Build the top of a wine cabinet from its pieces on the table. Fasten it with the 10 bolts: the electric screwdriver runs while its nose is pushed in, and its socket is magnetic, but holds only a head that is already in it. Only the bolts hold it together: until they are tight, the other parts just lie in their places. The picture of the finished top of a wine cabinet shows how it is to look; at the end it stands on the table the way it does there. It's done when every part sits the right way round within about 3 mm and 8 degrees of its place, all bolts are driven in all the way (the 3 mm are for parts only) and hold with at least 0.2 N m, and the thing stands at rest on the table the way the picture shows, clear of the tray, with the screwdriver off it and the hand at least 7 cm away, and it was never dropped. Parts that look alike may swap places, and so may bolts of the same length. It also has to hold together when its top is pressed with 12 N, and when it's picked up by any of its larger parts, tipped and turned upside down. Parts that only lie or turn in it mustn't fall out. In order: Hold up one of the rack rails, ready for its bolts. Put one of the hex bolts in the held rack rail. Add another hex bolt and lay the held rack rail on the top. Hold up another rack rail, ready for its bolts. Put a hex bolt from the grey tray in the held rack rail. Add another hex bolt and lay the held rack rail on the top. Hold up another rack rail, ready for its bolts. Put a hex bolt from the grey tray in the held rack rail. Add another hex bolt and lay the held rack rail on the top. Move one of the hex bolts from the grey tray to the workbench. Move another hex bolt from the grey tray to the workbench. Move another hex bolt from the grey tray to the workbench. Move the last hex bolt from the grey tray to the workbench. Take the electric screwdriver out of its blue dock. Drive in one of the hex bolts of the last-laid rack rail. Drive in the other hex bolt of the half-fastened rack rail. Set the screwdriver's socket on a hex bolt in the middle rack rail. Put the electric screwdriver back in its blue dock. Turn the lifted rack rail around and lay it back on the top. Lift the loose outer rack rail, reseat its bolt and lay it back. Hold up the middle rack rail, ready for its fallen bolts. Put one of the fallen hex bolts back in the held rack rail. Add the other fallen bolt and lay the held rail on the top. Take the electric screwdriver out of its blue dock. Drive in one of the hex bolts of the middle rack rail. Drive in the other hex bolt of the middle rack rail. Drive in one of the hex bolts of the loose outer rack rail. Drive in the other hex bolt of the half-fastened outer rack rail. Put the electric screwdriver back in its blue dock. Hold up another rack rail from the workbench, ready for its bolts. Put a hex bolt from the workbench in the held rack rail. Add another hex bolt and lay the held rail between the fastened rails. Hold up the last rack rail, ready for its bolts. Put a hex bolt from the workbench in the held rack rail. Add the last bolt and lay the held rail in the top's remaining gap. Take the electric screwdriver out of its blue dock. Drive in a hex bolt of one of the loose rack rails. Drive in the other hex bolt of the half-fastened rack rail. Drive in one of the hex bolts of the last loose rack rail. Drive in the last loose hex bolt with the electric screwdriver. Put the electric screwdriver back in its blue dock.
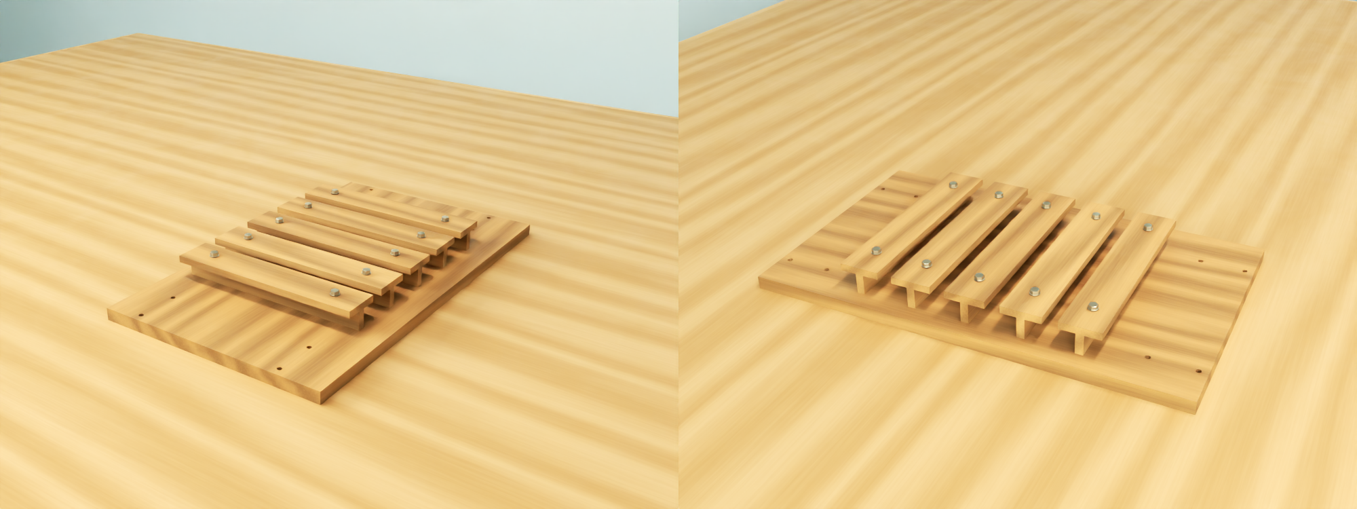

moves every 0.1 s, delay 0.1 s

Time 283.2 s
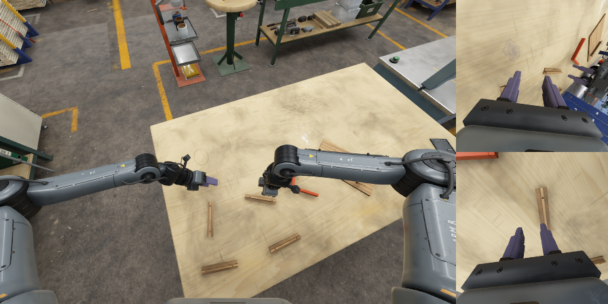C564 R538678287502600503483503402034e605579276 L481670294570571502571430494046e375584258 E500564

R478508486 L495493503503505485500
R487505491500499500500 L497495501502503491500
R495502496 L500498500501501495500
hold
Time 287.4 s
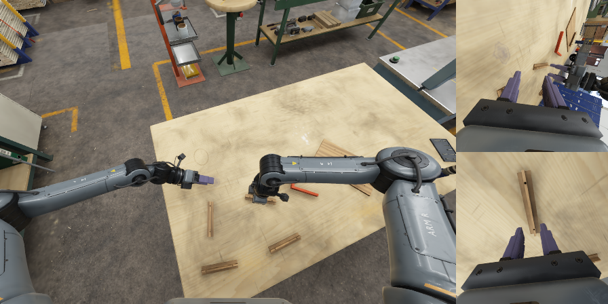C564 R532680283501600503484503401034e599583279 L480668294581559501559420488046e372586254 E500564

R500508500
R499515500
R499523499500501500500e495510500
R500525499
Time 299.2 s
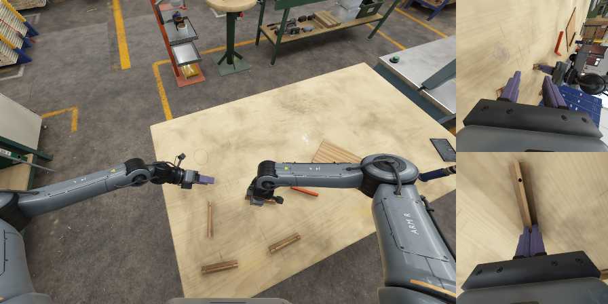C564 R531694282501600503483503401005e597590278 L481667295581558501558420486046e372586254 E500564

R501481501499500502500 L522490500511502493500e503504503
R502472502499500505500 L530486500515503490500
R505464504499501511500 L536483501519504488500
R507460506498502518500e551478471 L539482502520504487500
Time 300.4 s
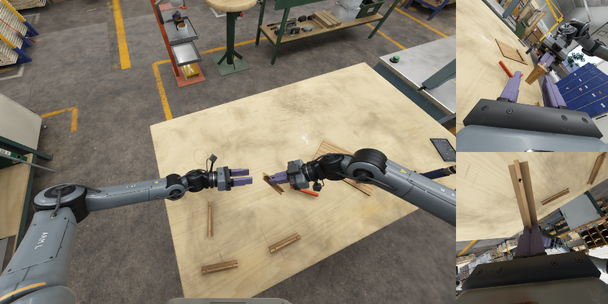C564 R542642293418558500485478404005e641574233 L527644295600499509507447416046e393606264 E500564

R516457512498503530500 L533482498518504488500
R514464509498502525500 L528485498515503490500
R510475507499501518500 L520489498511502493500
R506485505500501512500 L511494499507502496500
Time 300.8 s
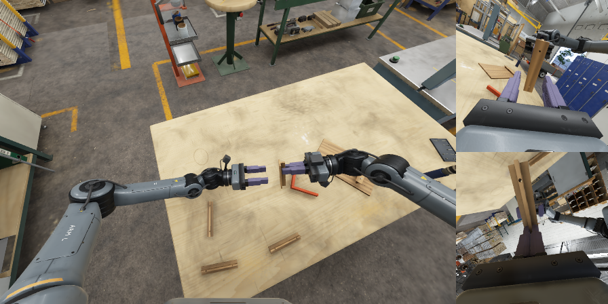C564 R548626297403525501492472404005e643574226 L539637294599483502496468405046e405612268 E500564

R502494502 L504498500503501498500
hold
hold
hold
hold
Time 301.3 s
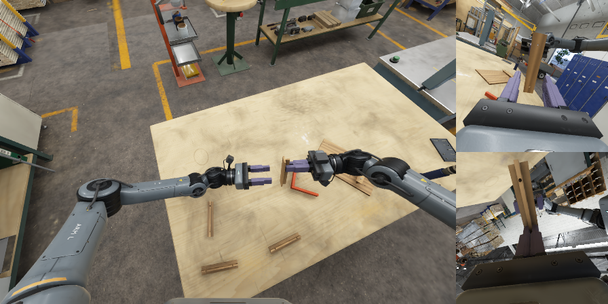C564 R548624298402520502492471404005e643574226 L540637294598481500495470405046e407612268 E500564

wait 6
B501499500
B505495499
B510490498
B516484496
B521478495
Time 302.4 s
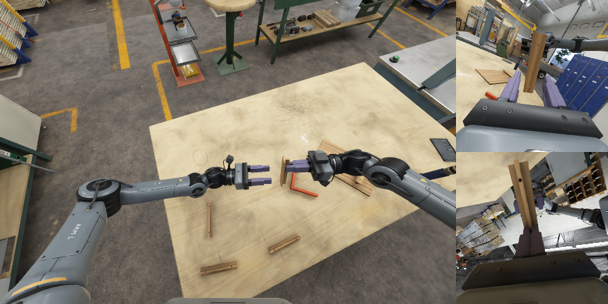C564 R552626299402520503491471405005e648577227 L544639296598482499494470405046e412614273 E500564

B526473494
B530469493
B534465492
L501499501 B538461491
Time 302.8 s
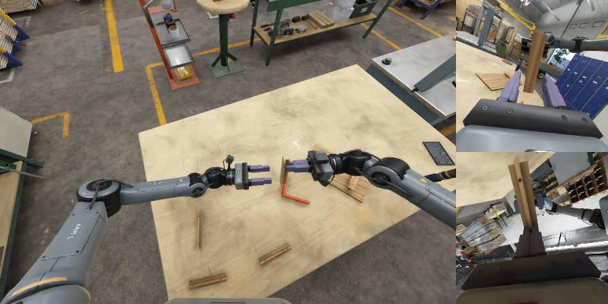C565 R559629303402520503491471405005e655580231 L551642299598481499494470405046e420618277 E500564

B542457490
B544454490
B546452489
B547451489
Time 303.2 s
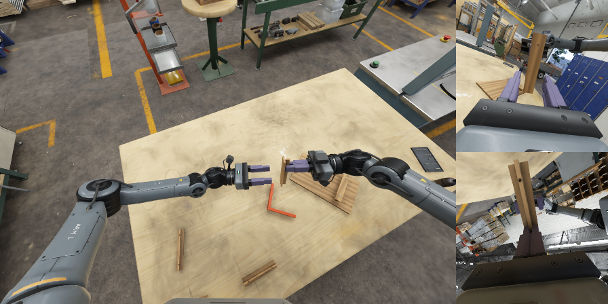C564 R555626302402520502492471404005e653576232 L547638298598481500494470405046e417614276 E500564

B548450489
B548450489
B548450488
B547451489
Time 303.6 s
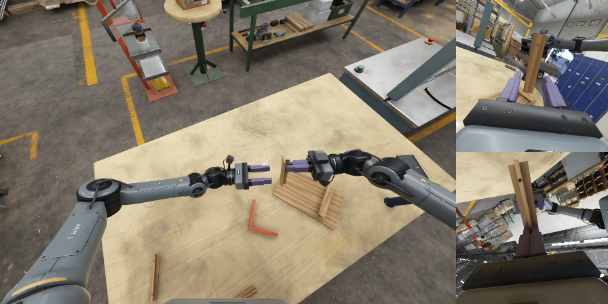C564 R557627303402520503491471405005e654577232 L550639300598481499493470405046e419615279 E500564

B545453490
B543456490
B540459490
B536462491
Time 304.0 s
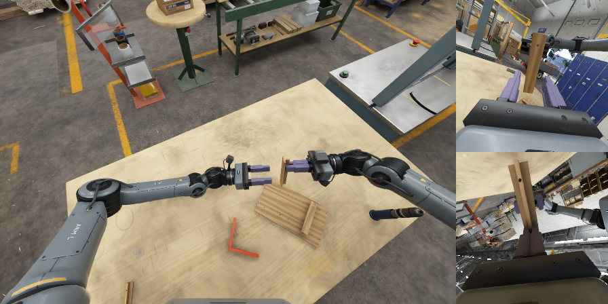C564 R553627301402520502492471404005e649578231 L545640298598481500494470405046e414616275 E500564

B532467493
B528471494
B524476494
B519481495
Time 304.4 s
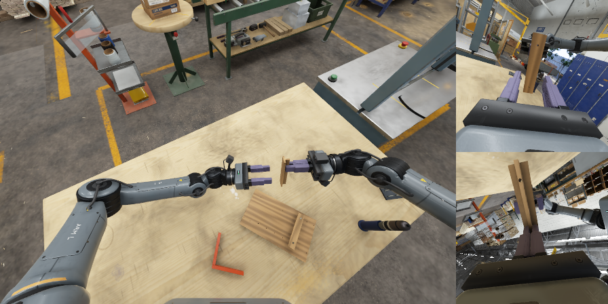C565 R554627298402520502492471405005e649577226 L546639294598481500494470405046e414615270 E500564

B513487497
B507492499
hold
hold
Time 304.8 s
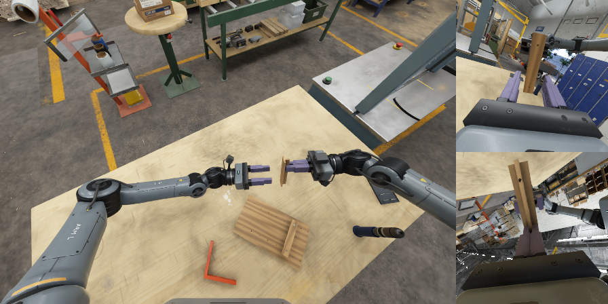C564 R546624299402520502492471404005e641575227 L539637295598481500494470405046e405612269 E500564

hold
hold
hold
hold
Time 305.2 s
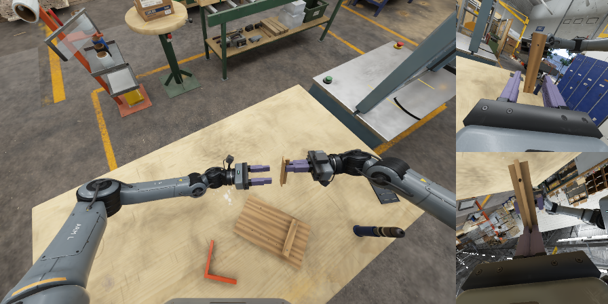C564 R549631300402520502492471405005e644581228 L541643296598481500494470405046e408619271 E500564

hold
hold
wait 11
L503499500
L508499500
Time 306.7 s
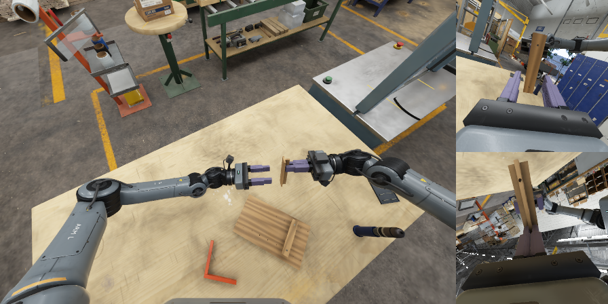C564 R546624299402520502492471405005e641574227 L539636295598481500495470405046e405612270 E500564

L514498500
L518497499
L517496499
L515497500
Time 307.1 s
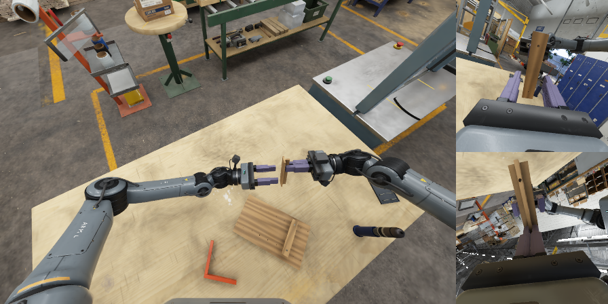C564 R546624299402520502492471405005e641574227 L546635295598481500494470405046e410613271 E500564

L511498500
L509498500
L505499500
hold
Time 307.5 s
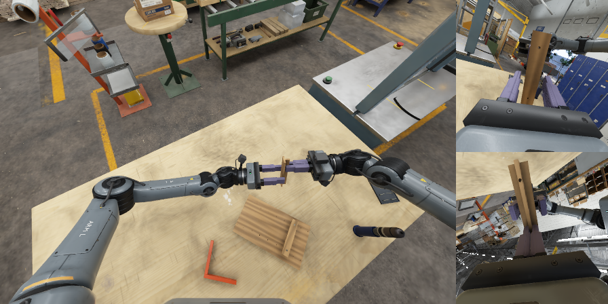C564 R546624299402520502492471404005e641574227 L550635295598481500494470405046e414614272 E500564

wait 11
L500500500500500500460
L500500500500500500460
L500500500500500500460
hold
L500500500500500500465
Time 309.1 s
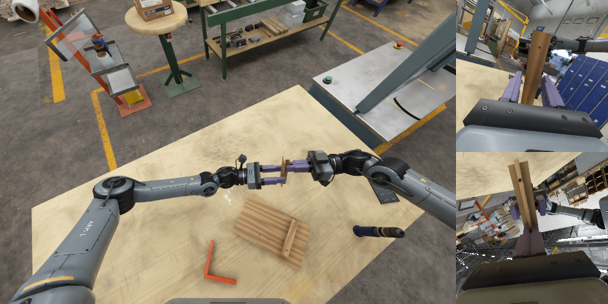C564 R546624299402520502492471405005e641574227 L549635295598481500495470405029e413614272 E500564

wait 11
R500500500500500500514
R500500500500500500509
hold
hold
hold
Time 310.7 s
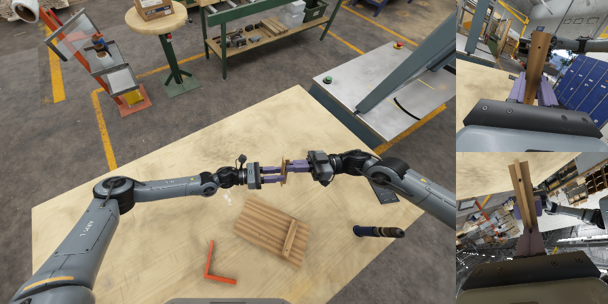C564 R546624299402520502492471405014e641574227 L549635295598481500495470405028e413614272 E500564

hold
R501500500
R503499500
R507498500
R514497500
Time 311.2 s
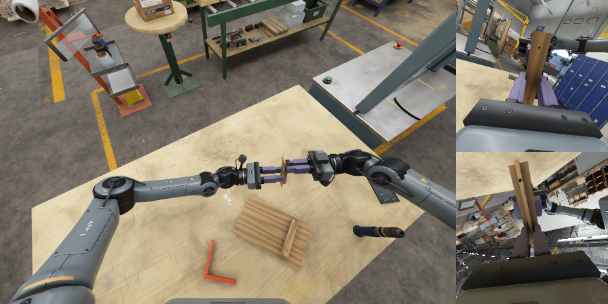C564 R547624299402520502492471405014e641574226 L549635295598481500495470405028e414614272 E500564

R520497500500501500503
R526499501499503499500
R531502502497506499500
R536508504494511498500
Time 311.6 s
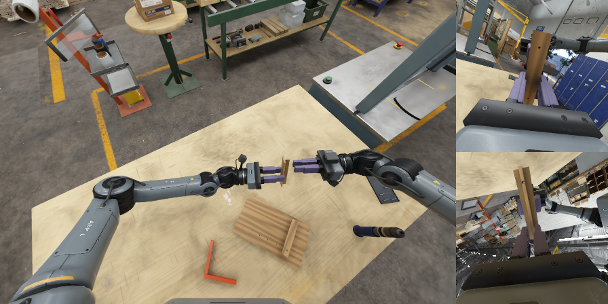C564 R557623299402521505489470405017e642572220 L549635295598481500495470405028e413614272 E500564

R541514506491517497500
R545519508489522496500 L500502501498500501500
R546522509487525495500 L501505503495500501500
R547524509487526495500 L501510506491500502500
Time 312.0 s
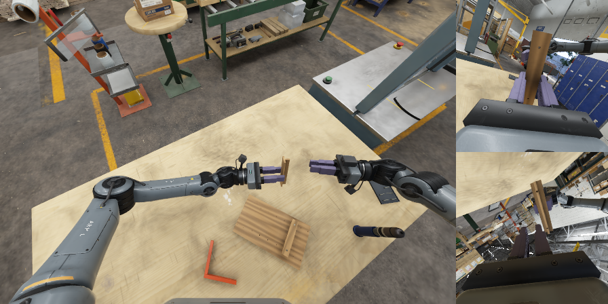C564 R576630303408528528462459417017e644567209 L550635295598482501495468405028e414614272 E500564

R548525509487526495500 L501515508487499504500
R549525508487526495500 L501517510483499505500
R549525507487526495500 L502519511481499505500
R550524507487526494500 L502521511481500505500
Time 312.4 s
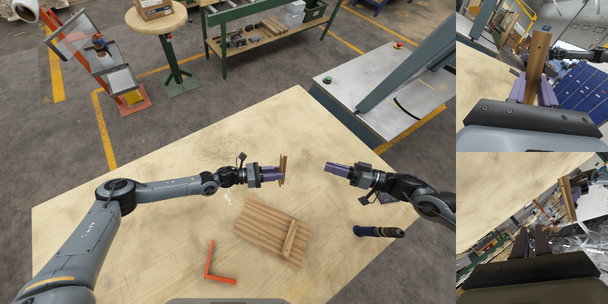C564 R598641307428543554431449449017e644563202 L550642299599488505498448415028e415617270 E500564

R551524507487526494500e499499490 L502521511481500505500
R551524507487526495500 L501520512481499505500e506502500
R550524506487526495500e500501499 L501521512481499506500
R551524506487526494500 L502520512482499506500
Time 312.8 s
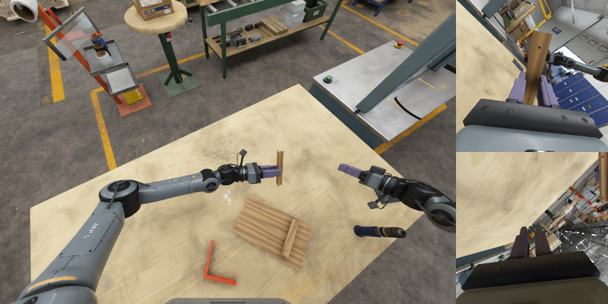C565 R624650306457560567415449491017e646560196 L554649300600498507503425434028e420616268 E500564

R550525504487526494500 L502521510481499505500
R550523503487526494500 L501520510481499505500
R549524503487526495500 L501522510481500505500
R550523503487526495500 L502520511481500505500
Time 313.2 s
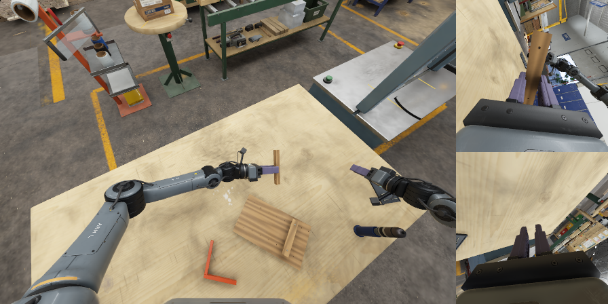C565 R647661307489576564416458535017e646564200 L554658305599508507510410458028e424618268 E500564

R550523502486526495500 L502521511481499506500
R549523502486526494500e498514531 L502520510482499506500
R549523501487526494500 L501519509483500505500
R549522501487526495500e492518543 L501516508485500504500
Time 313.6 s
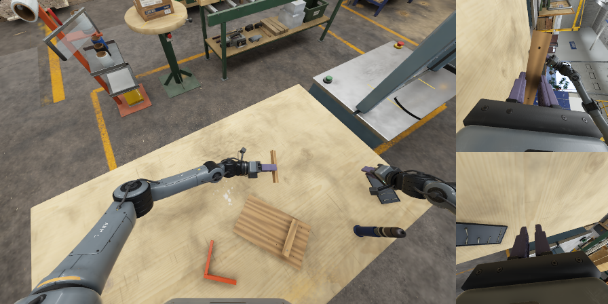C564 R667673311518587546435475572017e643571217 L552668312598517504518403486028e428619270 E500564

R548523500486525495500 L501513507488499504500
R543519501488523495500 L501507505493499502500
R535518500489520496500 L500503502497500501500
R527514499491516496500 L499502500
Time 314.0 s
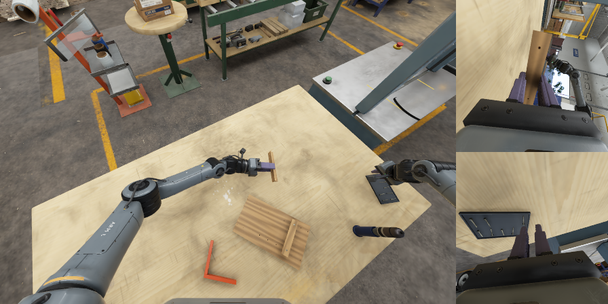C564 R688683310536591519465494593017e635582238 L553674315598522502522402501028e431620271 E500564

R518509499494511497500
R509504499497506499500
hold
hold
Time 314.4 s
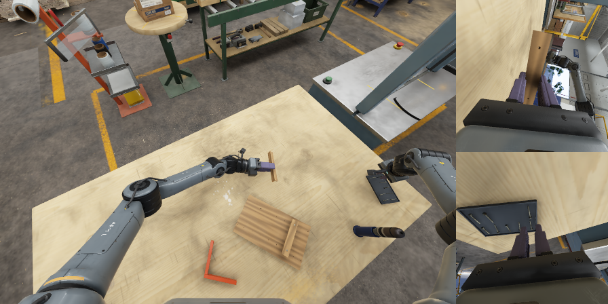C564 R695686309541591507479502598017e629587248 L552674315597522502522403501028e431620271 E500564

hold
hold
hold
hold
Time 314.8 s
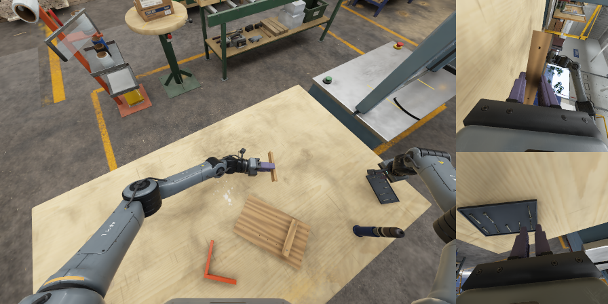C564 R695686309541591507478502598017e629587248 L552674315597522502522403501028e431620271 E500564

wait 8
R500501500
R501504500
R501508500500501500500
R501511499
R501513499
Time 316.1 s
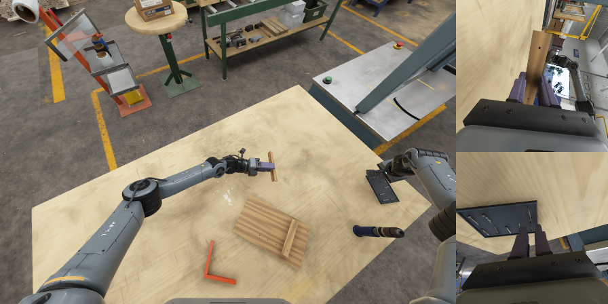C564 R695689309541591507479502598017e627590250 L552674315597522502522403501028e431620271 E500564

R502511499
R501507500500500500494
hold
R500500499
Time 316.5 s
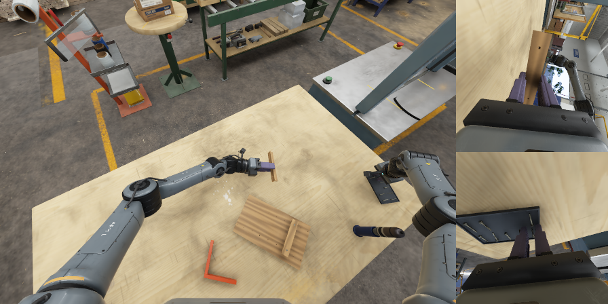C564 R695693309541591507479502598017e624593253 L552674315597522502522403501028e431620271 E500564

R501500498500500500504
R501500498
R499500499
hold
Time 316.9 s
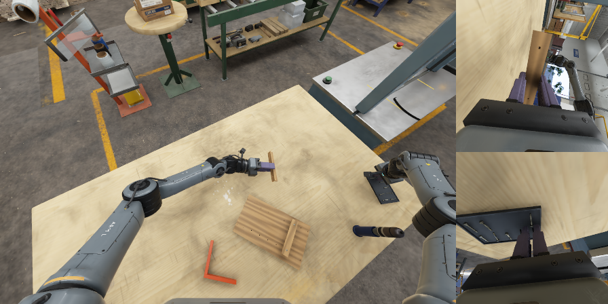C564 R696693308541591507479502598011e625592252 L552674315597522502522403501028e431620271 E500564

R500501499
R500503499
R500504500
R499503500
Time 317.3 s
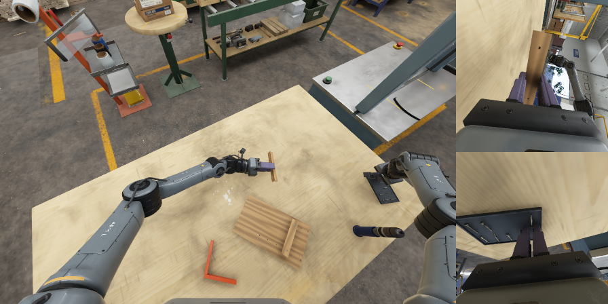C564 R695694308541591507479502598011e624593252 L552674315597522502522403501028e431620271 E500564

R499502500
hold
hold
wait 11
R498502500499500500490
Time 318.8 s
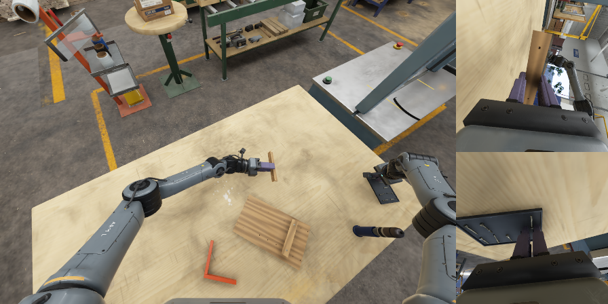C564 R695694308541591507479502598010e624593252 L552674315597522502522403501028e431620271 E500564

hold
R498502500500500500500
hold
hold
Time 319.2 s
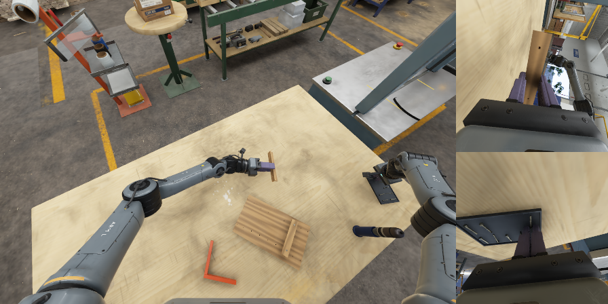C564 R695694308541591507479502598006e624593252 L552674315597522502522403501028e431620271 E500564

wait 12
R499500499
R498496499
R496488500500498500500
R493482501500495500500
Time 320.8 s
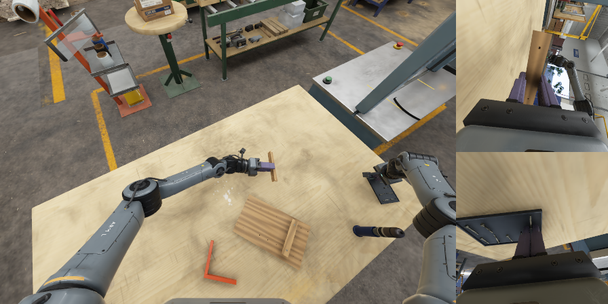C564 R694693308541591506479503598006e627590249 L552674315597522502522403501028e431620271 E500564

R484480500501489500500
R471481501501483500500
R459485501502477500500
R451490502502472501500
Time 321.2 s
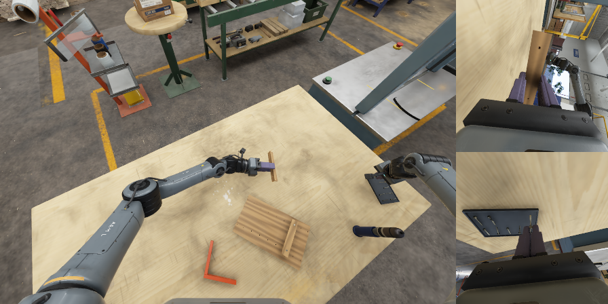C564 R685684309539591516460502591006e638580233 L552674315597522502522403501028e431620271 E500564

R449492502502470501500
R448492502502470501500
R447492502502470500500
R447492502502470500500
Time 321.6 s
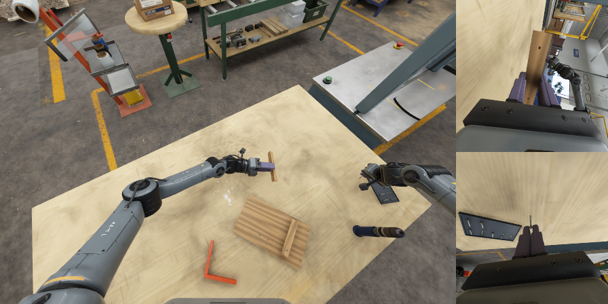C564 R662680310528590534424499565006e642574221 L552674315597522502522403501028e431620271 E500564

R447492501502470501500
R448492500502470501500
R448492500502470501500
R447493500502470501500
